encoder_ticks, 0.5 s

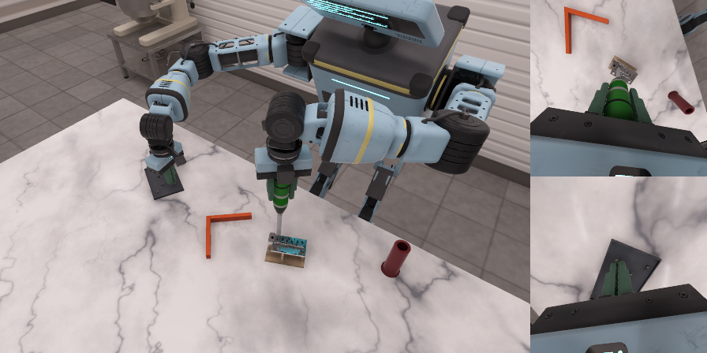R joints 107 58 -86 84 84 -82 110, 554 -409 28, 0 0 -100, 99 12 0, 2. L joints 134 7 -90 70 -77 96 -74, 558 3 237, -1 0 -100, -67 74 0, 35. Torso joints 358. Base. Camera 990 261 798, -58 -40 -71, -58 81 1
3265,2708,1067,3009,3000,1120,3298,2,3574,2128,1020,2845,1168,3141,1201,35,358,0,0,2048

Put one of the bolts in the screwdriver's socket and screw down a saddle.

3265,2709,1067,3009,2999,1120,3298,0,3570,2127,1019,2854,1165,3136,1211,0,358,0,0,2048
